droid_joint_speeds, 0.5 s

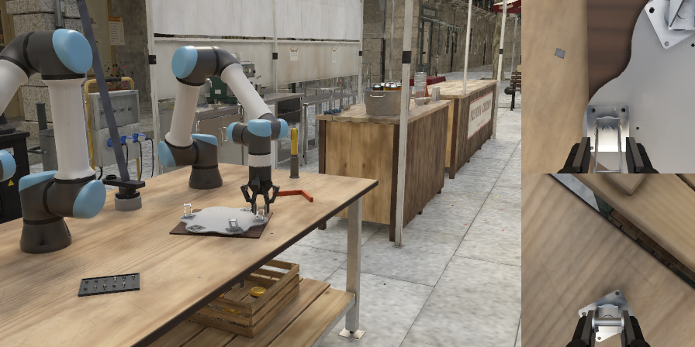R joints -80 1 133 134 90 -28, 258 -783 75, 0 0 -100, -80 -60 0, 21. L joints 23 26 103 129 90 -47, 552 64 60, 0 0 -100, -94 -34 0, 32. Camera 1423 -1412 576, -49 84 -23, 86 50 -2

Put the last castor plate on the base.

[0.05, -0.33, -0.01, -0.34, 0.01, -0.16, 0.84, 0.00, -0.02, -0.01, -0.04, 0.00, 0.00, 0.55]
